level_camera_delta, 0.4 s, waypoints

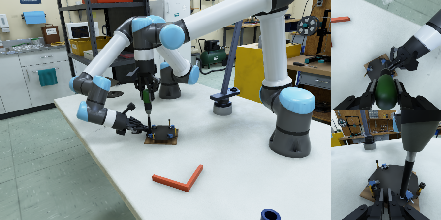R -114 491 978, 86 45 24, 24 5 -97, 6. L -91 323 950, 0 100 0, -82 0 57, 36. Camera 1295, -2 38 92, 100 5 0

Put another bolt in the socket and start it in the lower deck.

R500505500500500501502 L500502500500500500490
